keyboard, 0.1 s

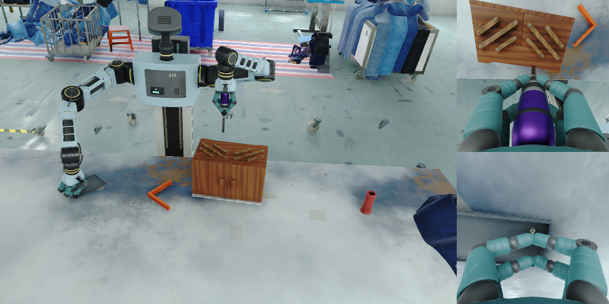R -626 1072 1227, -15 98 10, -57 0 -82, 0, tips 19 -6 108, 19 6 108, -19 7 109, -19 -7 109. L 16 699 1373, 0 100 0, -100 0 1, 8, tips 18 12 130, 19 -12 130, -19 -5 128, -19 4 128. Base. Camera 1832, 3 56 83, 100 -5 0

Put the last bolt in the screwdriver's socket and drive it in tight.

R> d1 f1 k2 l2 z4 thumb 0 -2 0 index 0 1 0 middle 0 2 0 ring 0 -2 0 L> x8
